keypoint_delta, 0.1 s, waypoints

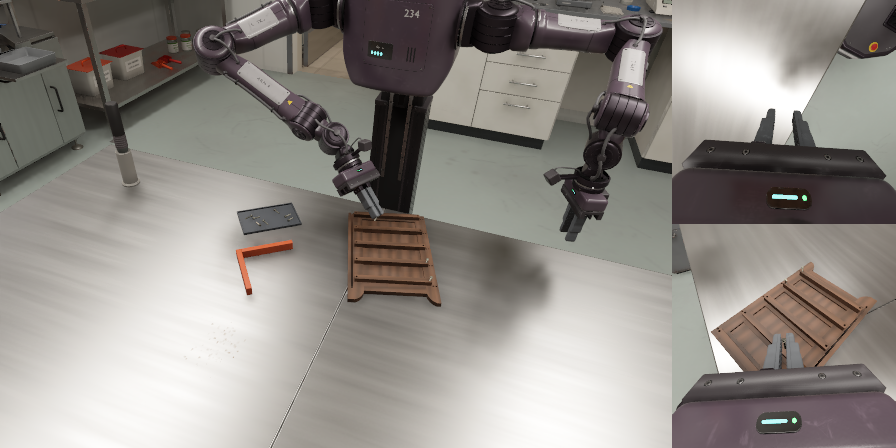R 125 665 933, 52 63 -57, -69 -8 -72, 6. L 558 641 850, 0 100 -1, 3 1 100, 24. Base. Camera 1490, 3 60 80, 100 -4 0

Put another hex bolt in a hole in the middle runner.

R517510501508477483515479493 L500500499501500502500501502 B500501500
